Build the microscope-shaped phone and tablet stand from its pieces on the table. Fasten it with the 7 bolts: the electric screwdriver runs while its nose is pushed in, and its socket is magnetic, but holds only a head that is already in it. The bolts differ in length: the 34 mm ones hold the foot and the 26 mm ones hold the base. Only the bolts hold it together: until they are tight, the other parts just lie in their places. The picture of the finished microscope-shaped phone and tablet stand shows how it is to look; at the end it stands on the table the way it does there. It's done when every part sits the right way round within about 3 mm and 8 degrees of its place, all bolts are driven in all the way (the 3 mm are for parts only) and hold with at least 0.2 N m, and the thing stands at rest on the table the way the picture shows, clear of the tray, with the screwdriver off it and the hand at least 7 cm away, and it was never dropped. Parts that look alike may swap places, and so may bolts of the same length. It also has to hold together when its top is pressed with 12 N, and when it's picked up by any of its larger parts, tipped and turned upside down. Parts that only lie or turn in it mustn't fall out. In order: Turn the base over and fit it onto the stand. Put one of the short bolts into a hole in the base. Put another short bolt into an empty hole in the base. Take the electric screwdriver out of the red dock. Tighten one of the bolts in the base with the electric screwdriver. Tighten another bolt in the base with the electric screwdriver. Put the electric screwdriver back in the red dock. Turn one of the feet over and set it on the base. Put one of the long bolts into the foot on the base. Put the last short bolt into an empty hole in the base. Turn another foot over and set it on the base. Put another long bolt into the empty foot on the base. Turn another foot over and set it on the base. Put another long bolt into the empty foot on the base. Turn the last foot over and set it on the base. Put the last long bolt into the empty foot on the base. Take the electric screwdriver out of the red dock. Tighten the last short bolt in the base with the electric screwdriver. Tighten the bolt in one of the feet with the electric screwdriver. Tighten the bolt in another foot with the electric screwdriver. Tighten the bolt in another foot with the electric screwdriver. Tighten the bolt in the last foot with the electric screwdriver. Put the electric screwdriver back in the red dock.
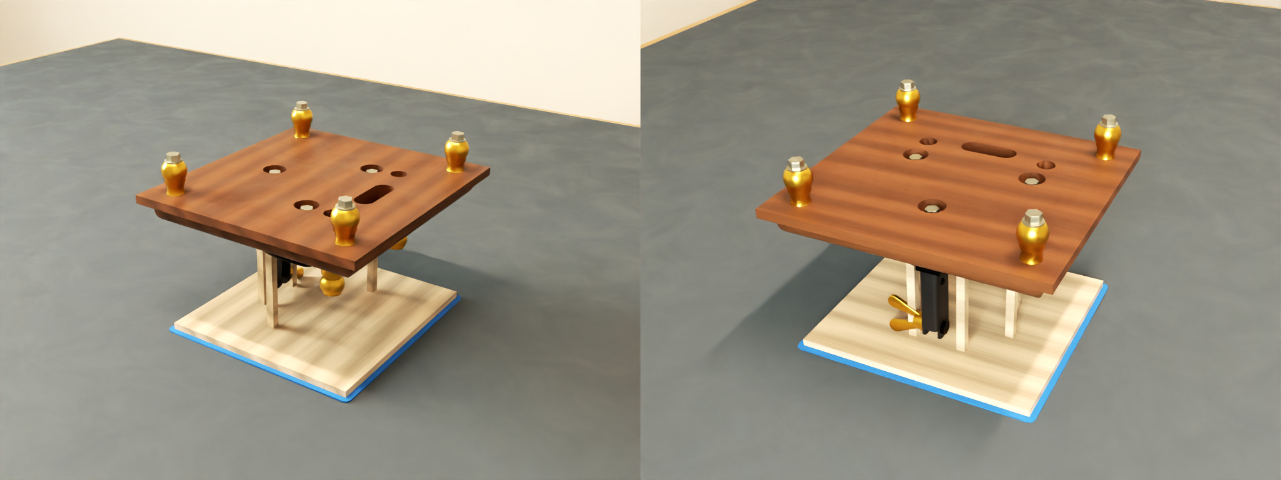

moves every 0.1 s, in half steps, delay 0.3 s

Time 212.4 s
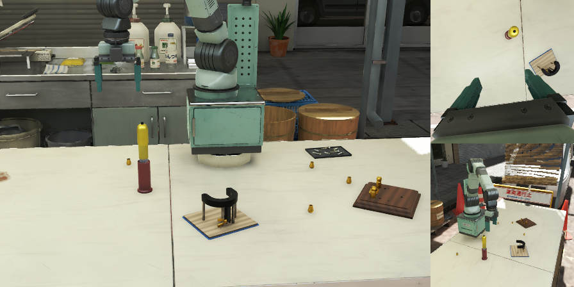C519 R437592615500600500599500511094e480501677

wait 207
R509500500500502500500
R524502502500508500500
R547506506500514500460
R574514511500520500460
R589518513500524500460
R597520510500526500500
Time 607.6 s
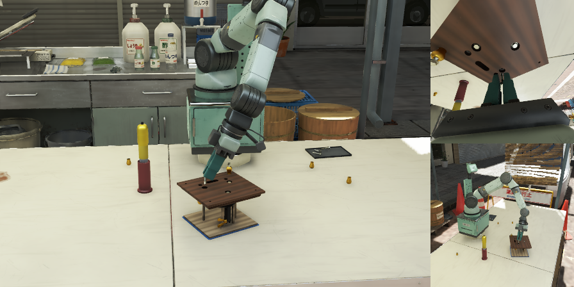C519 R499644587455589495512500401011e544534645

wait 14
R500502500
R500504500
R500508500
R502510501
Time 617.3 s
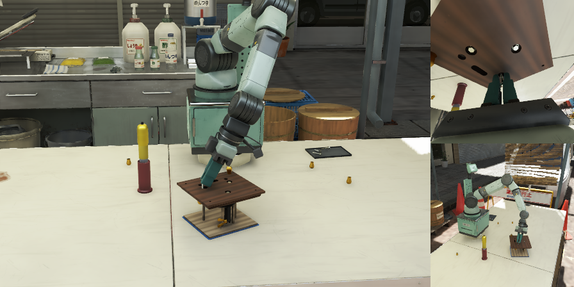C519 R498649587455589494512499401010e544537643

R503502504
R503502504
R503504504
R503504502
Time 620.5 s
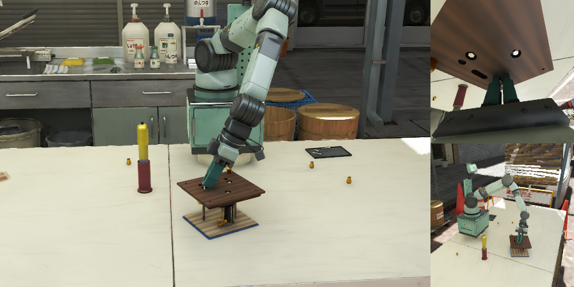C519 R499650587455589495511500401011e545539642

hold
hold
hold
hold
hold
R500500500
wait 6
R500500500500500500515
R500500500500500500511
hold
hold
hold
hold
hold
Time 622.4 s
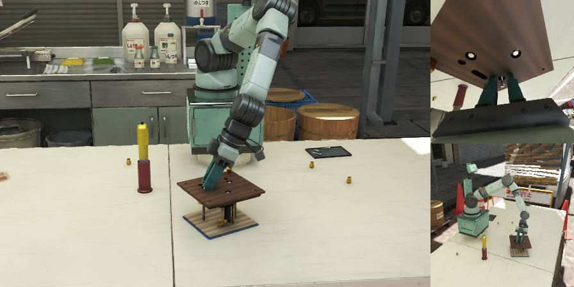C519 R499650587455589495511500401022e545539642

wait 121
R500498500
R500488500
R505476503501498498500
R518464508500492491500
R536458518502484485522
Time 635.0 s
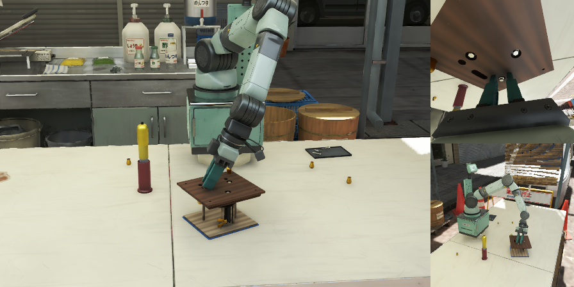C519 R499650587455589495510500401022e545539642

R557460529501476478500
R574470539501470473500
R584480547499470472500
R586488550497470473500
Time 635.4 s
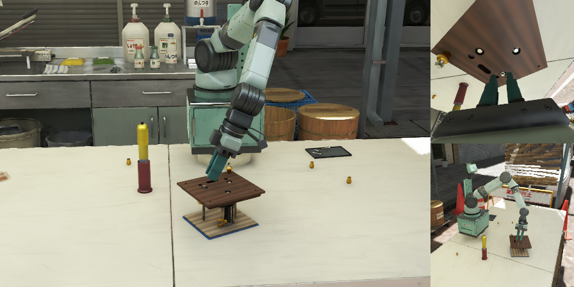C519 R503643588461592493516500401022e542531647

R587500549496472475500
R587508546497474477500
R588516547494474478500
R588520547491472479500
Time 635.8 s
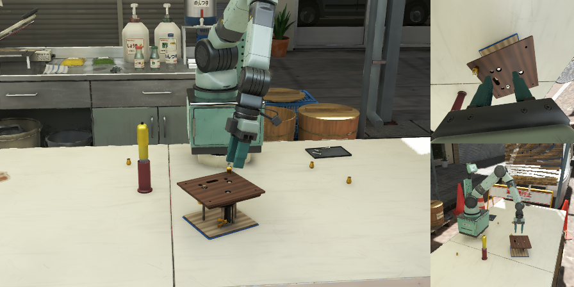C519 R520639598481597486537494407044e535517656

R591522551490472481500
R590524552490474485500
R586526550491476488500
R585530549490474490500
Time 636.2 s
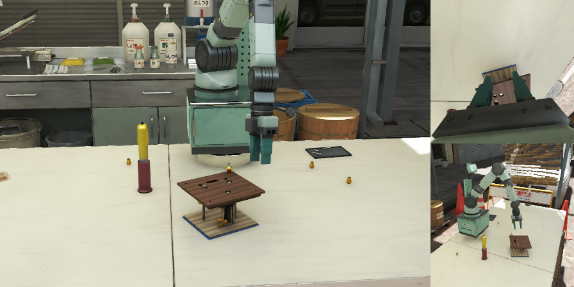C519 R539641608500598479553482417044e531513659

R582532550490474494500
R584534556491470500500
R582536555496470507500
R580538554500470512500
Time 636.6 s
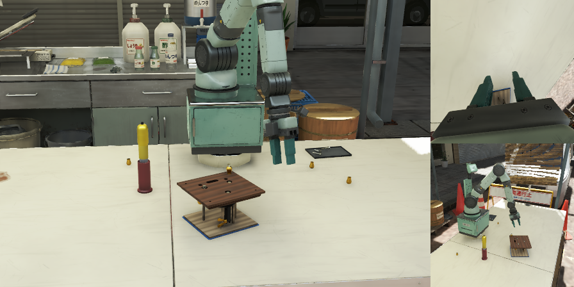C519 R557647618514595473565471430044e535514659

R575536551506472515500
R572536551510472515500
R572536551514474517500
R573536554518474517500
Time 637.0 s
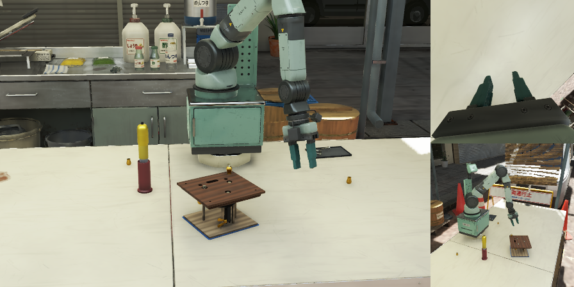C519 R574655630516595473580472447044e552520664

R571530553521474516500
R559524546520476513500e529534502
R548518538517480511500
R530510521512488507500
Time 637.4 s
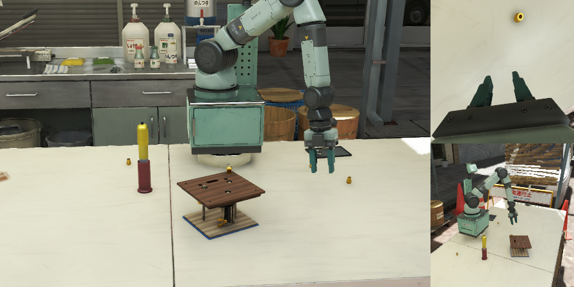C519 R590662642508599485592487462044e566528672

R519506515508492502500
R510502508504496500500
R503500502502498501500
hold
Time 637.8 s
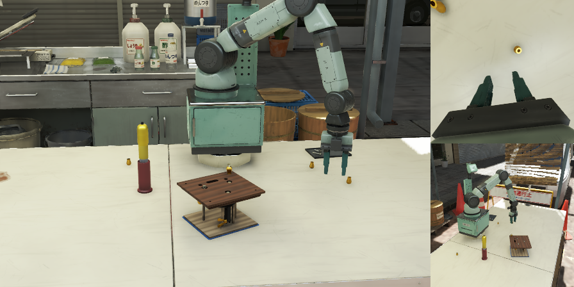C519 R600666649501600498597499475044e571534673

R500500500
hold
hold
hold
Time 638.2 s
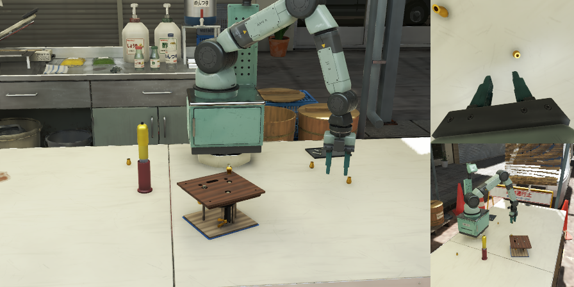C519 R601667650500600500597500477044e572535673

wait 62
R500500500500500500488
R503500502
R510502508
R522504514
R531506522
R537508528
R538508526
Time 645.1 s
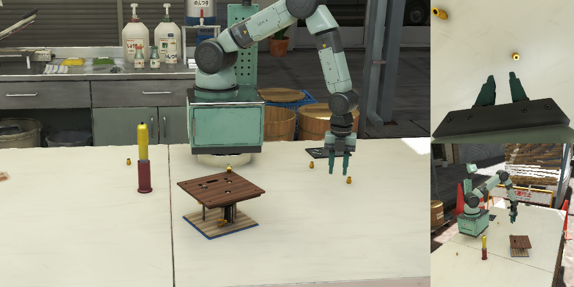C519 R603667651500600500597500476032e572535673

R535512524
R531522522
R522530514
R512532507
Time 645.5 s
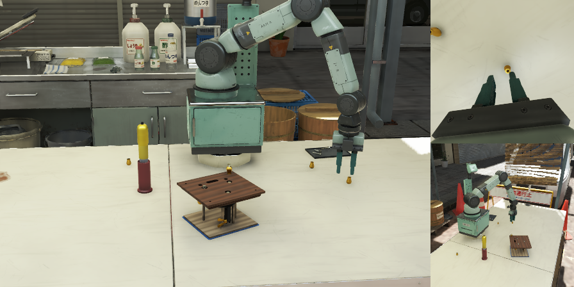C519 R610668657500600500597500476032e576538678

R503528502
R499520502
R498510499
hold
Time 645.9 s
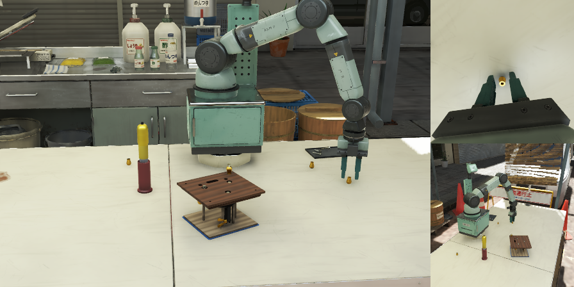C519 R614675659500600500597500476032e580544680

hold
hold
hold
hold
hold
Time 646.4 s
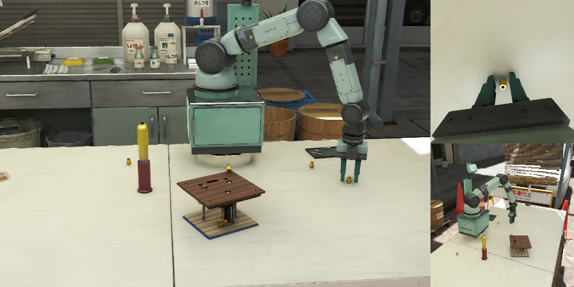C519 R614677659500600500597500477032e581546679

hold
R500504500
R500506500
R500506500
R500506500
R500506500
R500506500
R500500500
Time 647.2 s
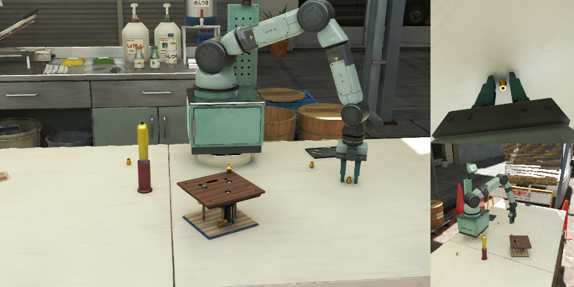C519 R614678659500600500597500477032e581547679

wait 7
R500500500500500500468
hold
hold
hold
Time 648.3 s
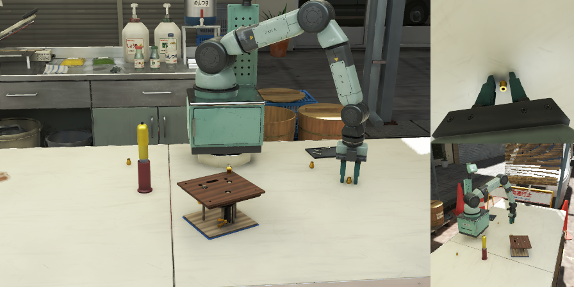C519 R614678659500600500597500477032e582547679

hold
hold
hold
hold
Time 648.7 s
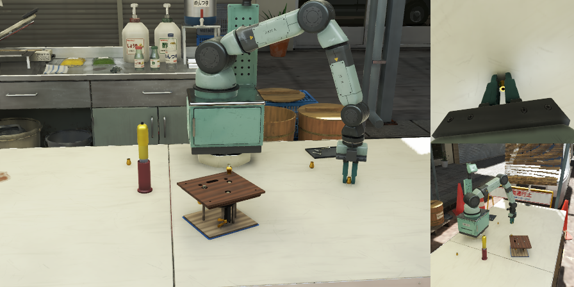C519 R614678659500600500597500477016e582547679

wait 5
R500500500503500499500
R500496500511500497500
R499494502521500496500
R501494503534500492500
R501494503548500488500
R501492503553500486500
R501492503556500485500
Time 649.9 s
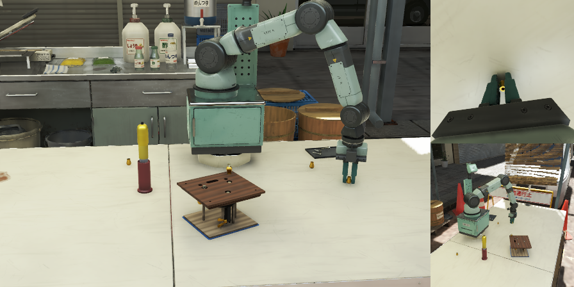C519 R614677659502600507597500477016e579547673

R501492503562500484500
R500492500564500483500
R499494497562500484500
R499496497553500486500
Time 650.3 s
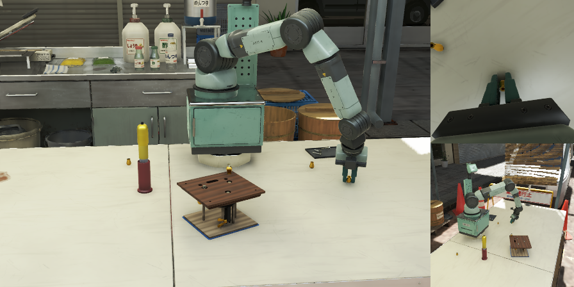C519 R614676660510590542597500477016e565555649

R499498497540500490500
R500498500526500494500
hold
hold
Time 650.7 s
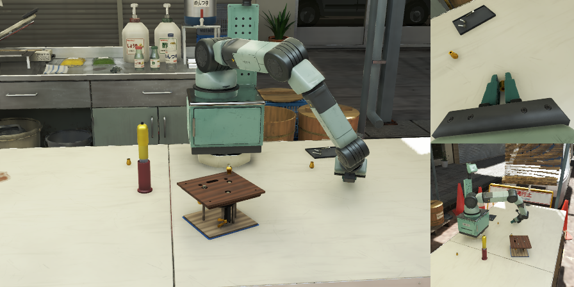C519 R614675660518563575597500477016e554575635

R500500500
hold
hold
hold
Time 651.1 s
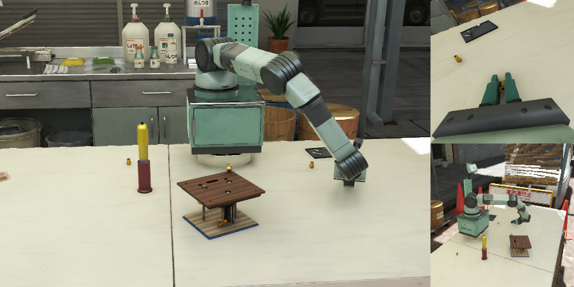C519 R614674660520553582597500477016e552582633

hold
R500502500
R500504500
R500506500
R500508500500502500500
R500500500500500500500
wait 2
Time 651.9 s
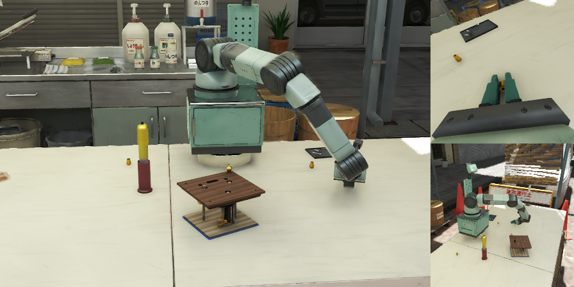C519 R614675660520553582597500477016e552583633

hold
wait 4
R500500500500500500514
R500500500500502500505
hold
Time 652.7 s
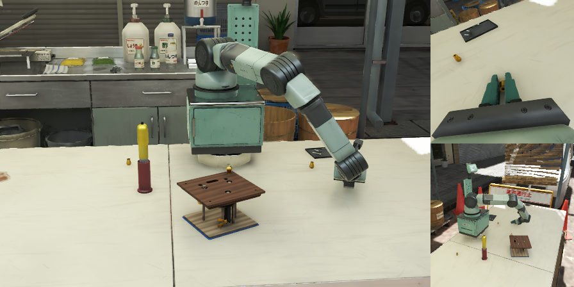C519 R614675659520553582597500477016e552583633

hold
hold
hold
hold
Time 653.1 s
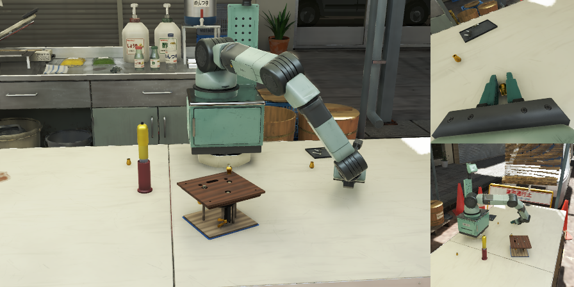C519 R614675660521553582597500476021e552583633

hold
hold
hold
hold
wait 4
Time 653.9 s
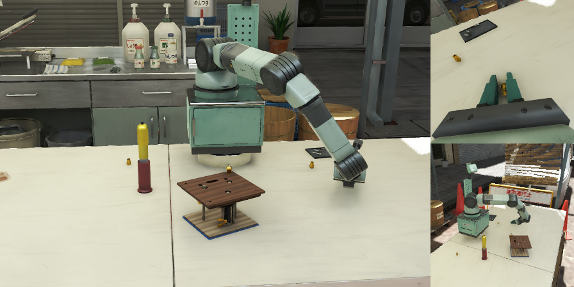C519 R614675659521553582597500476021e552583633

R500498500
R500492500
R500486500495500502523
R500482500486500504500
R501484503474500506500
R501486503459500512500
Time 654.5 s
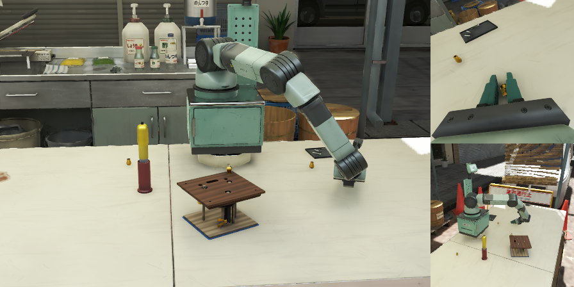C519 R614674659521554582597500476021e552582633

R501490503447500514500
R501492498439500514500
R500494496438500516500
R498496492443500516500
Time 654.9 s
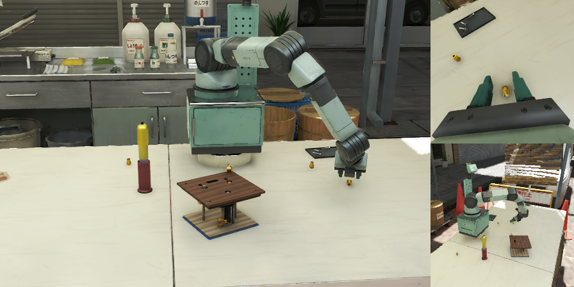C519 R614671660517572567597500476044e554568636

R498498492444498515500
R496502491444500515500
R498504492441500515500
R497502489441500515500
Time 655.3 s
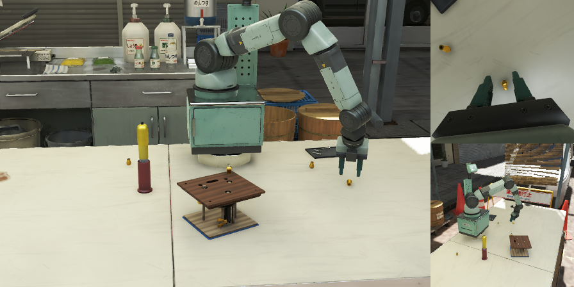C519 R614670659508595531597500476044e566547654

R499498490452500512500
R499498493466500508500
R498502495481500505500
R499502497
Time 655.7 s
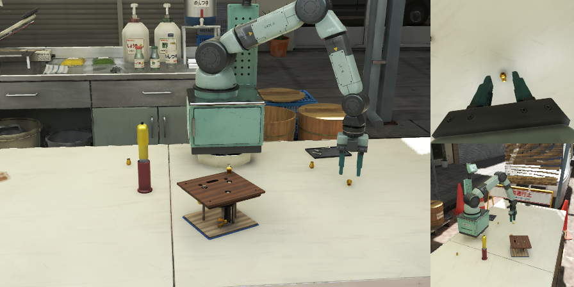C519 R613670657498600490597499476044e580541683

R498502499497500501500
hold
hold
hold
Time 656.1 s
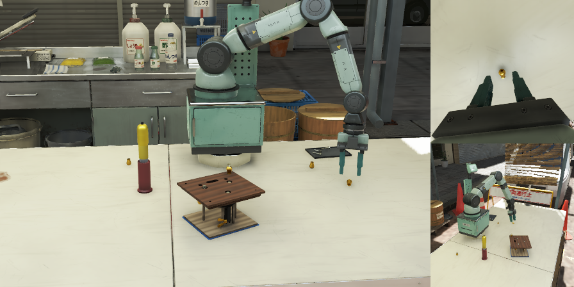C519 R613670656496598479597499476044e585543697

R500500500
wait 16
R500500500500500500488
R502506501
R502512501499500502500
R502522501499502502500
R502526501
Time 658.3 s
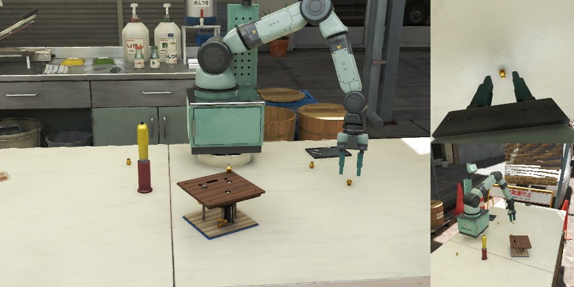C519 R613670656495597478597499476044e585543697

R502524501500502500500
R500514500
R500506500
hold
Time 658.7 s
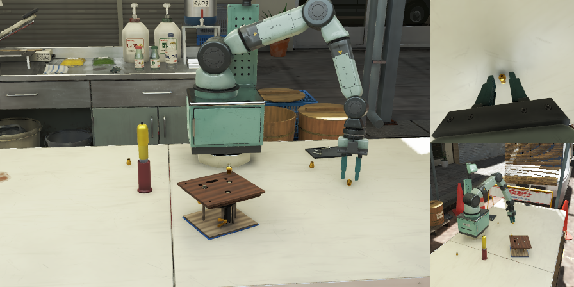C519 R613675656494597478597500475032e587546698

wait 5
R500502500
R500504500
R500506500
R502508501
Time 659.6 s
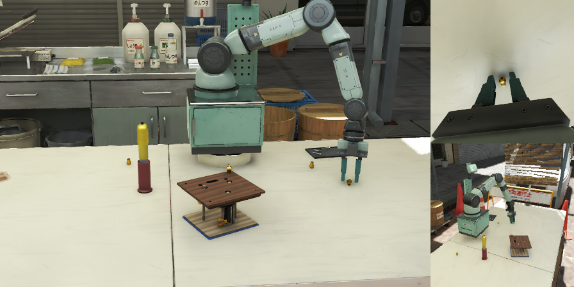C519 R614676656494597478597500475032e587548698

R502508501
R500506500
R500500500
hold
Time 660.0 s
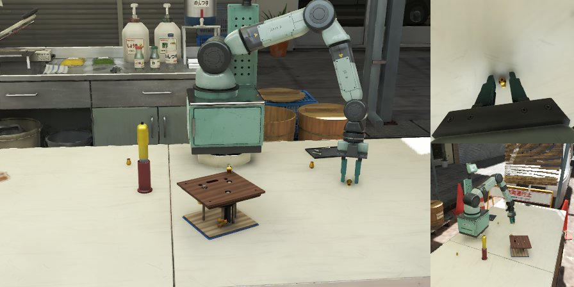C519 R614677656494597478597500475032e588549698

hold
hold
hold
hold
hold
hold
R500500500500500500468
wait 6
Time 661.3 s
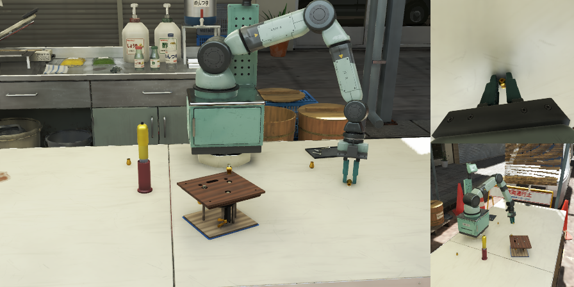C519 R614677656494597478597500475016e588549698

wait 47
R500496500
R500488500
R497476496503496502500
R487466490508490507500
R473462478517482511500
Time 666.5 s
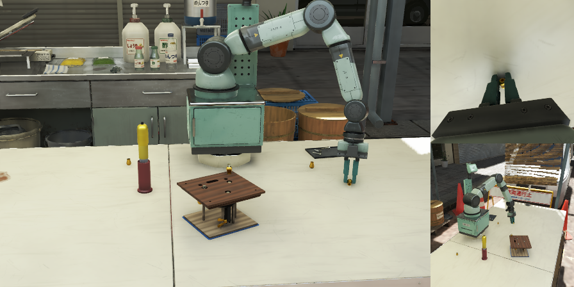C519 R614677656494597478597500475015e588549698

R457466467526472519500
R441470454533464523500
R433472447535464524500
R429470442533464523500
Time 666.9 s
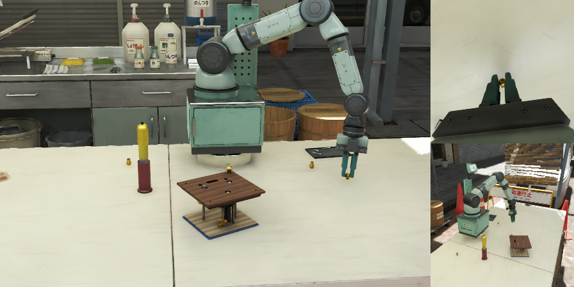C519 R610670653490598485599508485015e584543692

R422466438532464525500
R420464437532464525500
R422466438531466522500
R420466435531468522500
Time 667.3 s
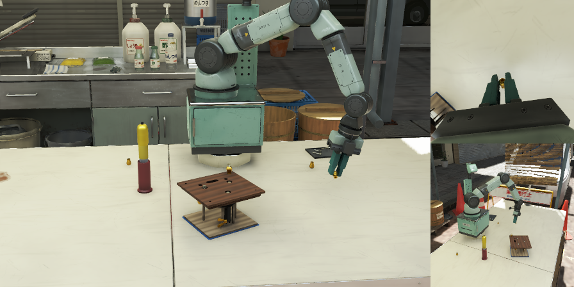C519 R595663642474597504596525516015e574540671

R421468433529468523500
R421468433529468523500
R426472436528468520500
R427472434526470519500
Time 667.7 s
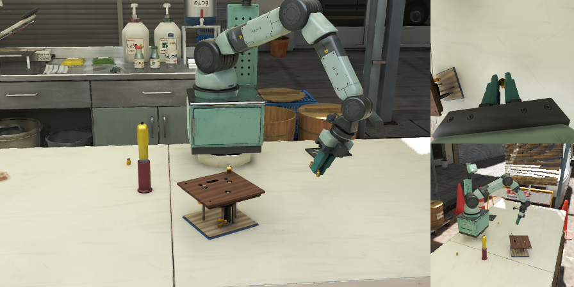C519 R579656628456588517583533545015e566543658

R425474433528468520500
R422474431529466523500
R422474431530466524500
R423476432530464524500
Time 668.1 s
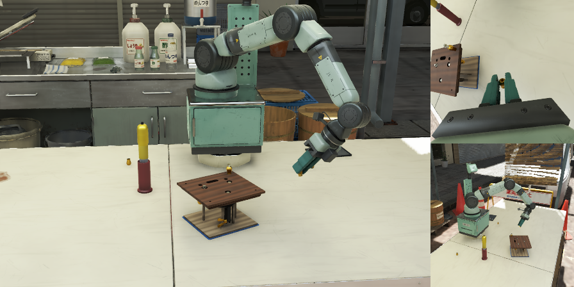C519 R563650614440577522566532568015e561548649

R424480430532462525500
R427488430534460526500
R434496434534462526500
R447502443531464522500
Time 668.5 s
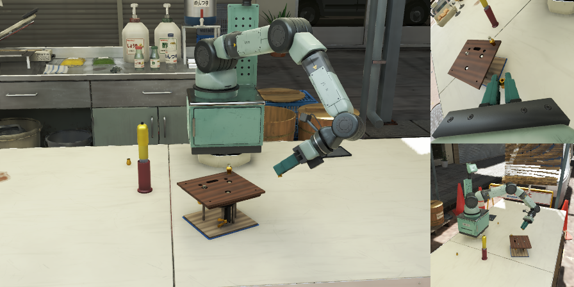C519 R546644599423560519540523589015e557556642

R462504458523472517500
R475502475515482510500
R486502488510488508500
R494502494
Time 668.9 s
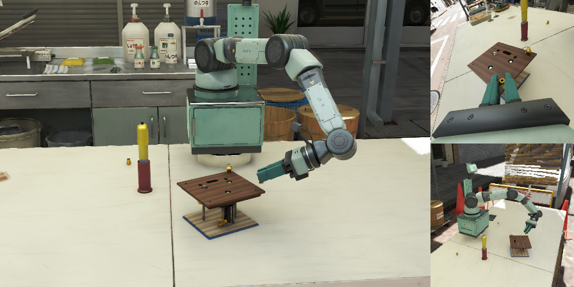C519 R534643586410542510513505599015e555567637

hold
hold
hold
hold
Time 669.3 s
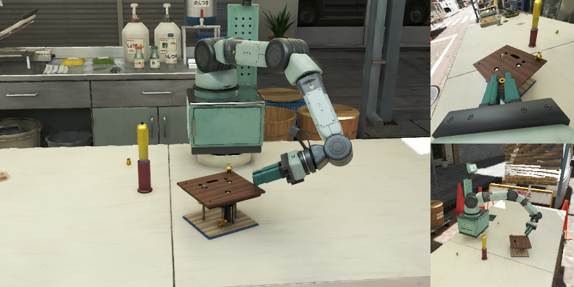C519 R531644584408538506506500600015e555570636

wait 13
R500502500
R499506502
R499510502
R502510501
R502508501
R502508501
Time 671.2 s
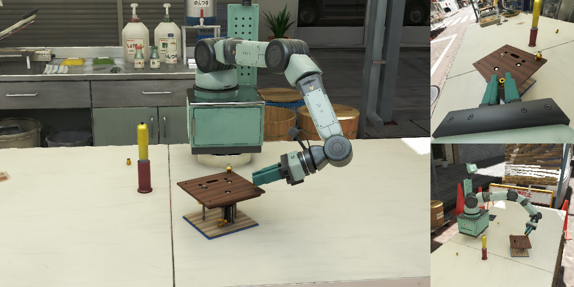C519 R531645584408538506506500600015e555571636

R500506500
R501506498
R499506497
R498506499
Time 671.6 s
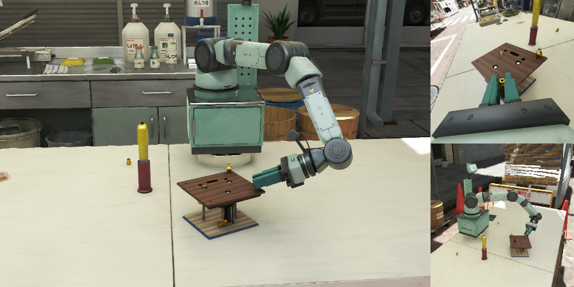C519 R531647584408538506506500600015e555572636

R500500500
hold
hold
hold
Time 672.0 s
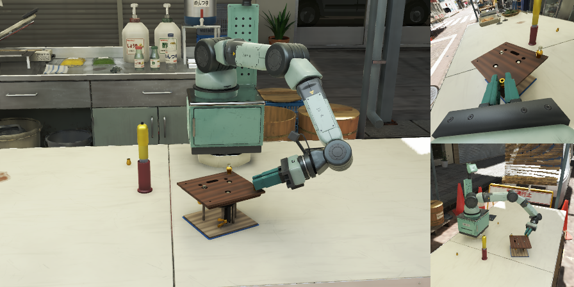C519 R531647584408538506506500600015e555574636

hold
hold
hold
hold
R500500500500500500515
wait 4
